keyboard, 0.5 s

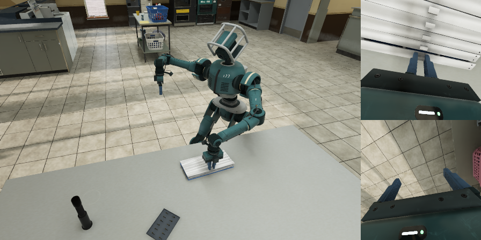R -152 738 1476, -1 100 0, 10 0 -99, 110. L 184 952 882, 0 100 0, 94 0 34, 17. Base. Camera 999, 0 57 82, 100 0 0

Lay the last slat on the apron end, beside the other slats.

L> f7 w3 k1 x16
